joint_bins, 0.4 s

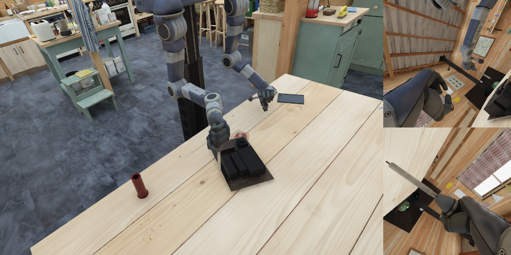R joints -12 -2 20 97 -82 -35 -9, 491 -432 1033, 17 -98 0, 98 17 0, 0, tips 36 63 103, 19 36 70, 5 34 70, -9 31 64, -24 37 54. L joints -9 -3 11 62 122 -82 -149, 412 17 911, 62 -75 -23, 13 38 -91, 3, tips 18 -34 107, 18 -60 108, 6 -44 74, -10 -40 66, -22 -39 60. Torso joints 676. Base. Camera 912 -796 1562, -63 46 -62, 66 74 -12

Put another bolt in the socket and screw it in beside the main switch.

127 127 127 129 128 127 127 0 128 128 128 128 128 128 128 128 128 128 128 128 128 128 128 128 128 128 128 128 127 128 8 128 128 128 128 128 128 128 128 128 128 128 128 128 128 128 128 128 128 128
